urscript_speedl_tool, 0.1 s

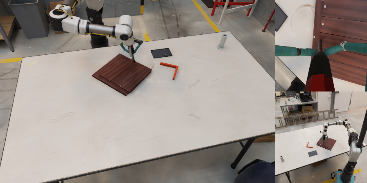R -26 914 1112, 12 97 22, -85 21 -49, 18, tips 0 -16 166, 13 6 166, -14 6 166. Base. Camera 1783, 1 76 66, 100 -1 0

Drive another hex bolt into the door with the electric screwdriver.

speedl(in_tool([0.000, 0.006, -0.006, 0.00, 0.00, 0.00]), a=5)
rq_move(251)
set_thumb([0.000, 0.000, 0.000])
set_index([0.000, 0.000, 0.000])
set_middle([0.000, 0.000, 0.000])
set_base([0.000, 0.000, 0.00])
